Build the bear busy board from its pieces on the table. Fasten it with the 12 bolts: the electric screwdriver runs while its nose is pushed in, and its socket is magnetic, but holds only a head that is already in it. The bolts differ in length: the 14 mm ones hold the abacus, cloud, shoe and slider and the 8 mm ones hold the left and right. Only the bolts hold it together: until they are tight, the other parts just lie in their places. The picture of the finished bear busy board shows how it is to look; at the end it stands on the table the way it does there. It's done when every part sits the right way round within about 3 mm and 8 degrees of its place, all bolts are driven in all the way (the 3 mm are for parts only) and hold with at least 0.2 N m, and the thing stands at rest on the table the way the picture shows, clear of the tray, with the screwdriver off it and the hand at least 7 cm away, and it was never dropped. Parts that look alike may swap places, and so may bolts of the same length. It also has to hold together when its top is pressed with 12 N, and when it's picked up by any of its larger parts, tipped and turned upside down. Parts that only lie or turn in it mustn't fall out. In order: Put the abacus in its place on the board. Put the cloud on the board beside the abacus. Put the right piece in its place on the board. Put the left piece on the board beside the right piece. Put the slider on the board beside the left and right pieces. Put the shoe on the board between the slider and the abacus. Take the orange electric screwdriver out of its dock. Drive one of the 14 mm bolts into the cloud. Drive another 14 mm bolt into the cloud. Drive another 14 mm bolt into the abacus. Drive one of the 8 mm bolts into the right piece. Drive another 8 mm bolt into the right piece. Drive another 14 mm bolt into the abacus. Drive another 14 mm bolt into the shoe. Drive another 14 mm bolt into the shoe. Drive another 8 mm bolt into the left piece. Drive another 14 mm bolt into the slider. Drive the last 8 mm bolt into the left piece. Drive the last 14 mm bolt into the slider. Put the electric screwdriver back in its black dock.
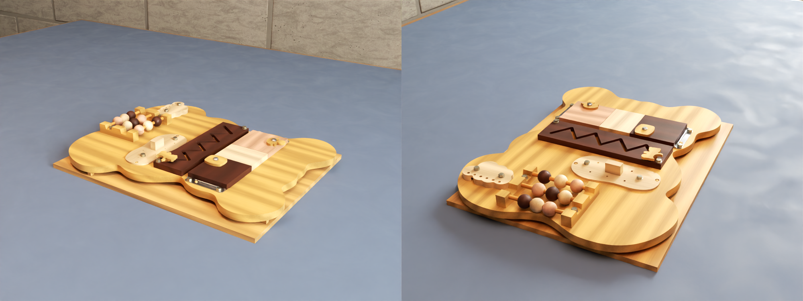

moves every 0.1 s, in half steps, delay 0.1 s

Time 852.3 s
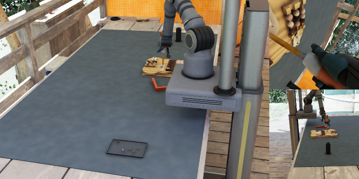C527 R543672730558541570421507561000t557579566i517526567m504521555e546579647

hold
hold
R498506498
hold
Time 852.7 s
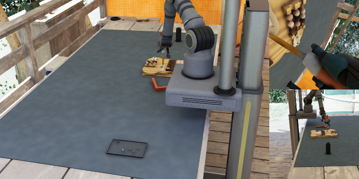C527 R543672730558541570421507561000t557579566i517526567m504521555e546579647

hold
hold
hold
hold
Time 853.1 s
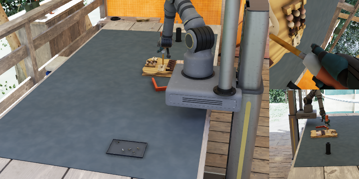C527 R543672730558541570421507561000t557579566i517526567m504521555e545579648

hold
hold
hold
hold
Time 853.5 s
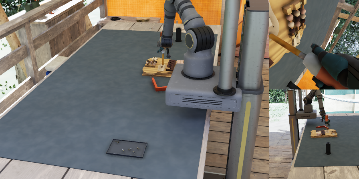C527 R543672730558541570421507561000t557579566i517526567m504521555e545579648

R498506500
hold
hold
hold
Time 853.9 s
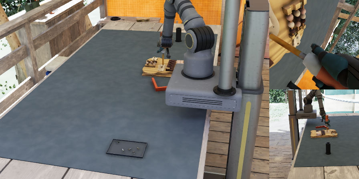C527 R543672730558541570421507561000t557579566i517526567m504521555e545579648

hold
hold
R500506498
hold
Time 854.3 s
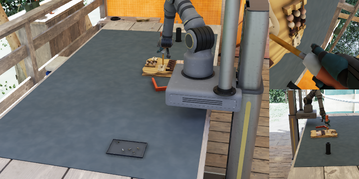C527 R543672730558541570421507561000t557579566i517526567m504521555e545579648

hold
hold
hold
hold
